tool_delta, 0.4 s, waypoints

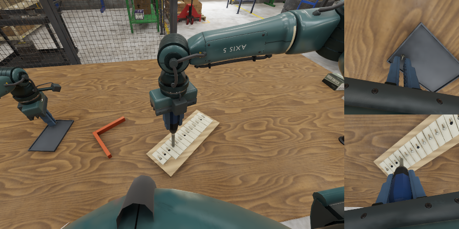R 4 340 293, 0 100 -1, 91 0 41, 28. L -492 464 406, 0 100 0, 44 0 -90, 9. Base. Camera 484, 0 72 69, 100 0 0

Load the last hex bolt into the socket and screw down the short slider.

R500500499500500500472 L499501503500500500501 B500500500
